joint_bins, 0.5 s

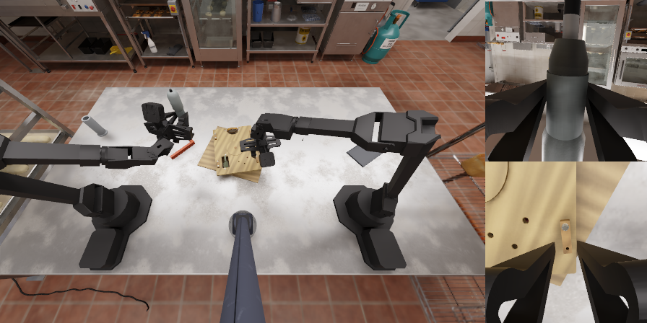R joints 63 23 87 0 69 53, 267 -64 830, 1 1 -100, 18 -98 0, 19. L joints 68 -15 139 -104 58 -54, 342 216 1000, 97 -20 -13, 21 98 0, 29. Head 0 60. Camera -93 0 1412, 50 0 -87, 0 -100 0

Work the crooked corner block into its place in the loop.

128 128 128 128 128 130 74 128 128 128 128 128 128 73 128 128
